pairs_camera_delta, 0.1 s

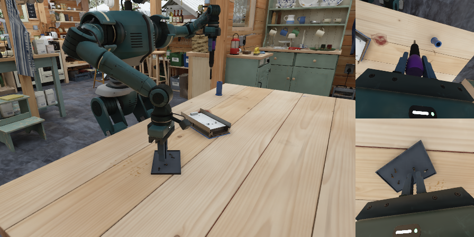R -49 125 784, 0 93 36, -31 34 -89, 9. L 203 -413 1405, 0 93 36, 56 -30 77, 35. Base. Camera 436, 0 -93 -36

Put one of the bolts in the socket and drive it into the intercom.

R: position x=+0 y=+3 z=+1 grip=+1 | L: position x=+0 y=-1 z=+0 grip=-35 | base forward=+0 left=+0 turn_left=+0.0
